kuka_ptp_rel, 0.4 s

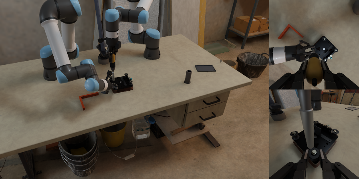R joints 6 27 110 95 45 -141, 446 -73 821, -55 65 -53, 77 64 0, 27. L joints 39 16 84 99 87 -101, 432 -67 1024, -6 -2 -100, -64 77 2, 34. Camera 1672 -469 1715, -74 33 -59, 40 91 1

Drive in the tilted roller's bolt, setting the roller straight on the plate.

R: GRIP(0.0)
L: PTP_REL {A1 -0.05, A2 0.07, A3 1.02, A4 1.21, A5 -0.51, A6 -0.06}
L: GRIP(24.5)
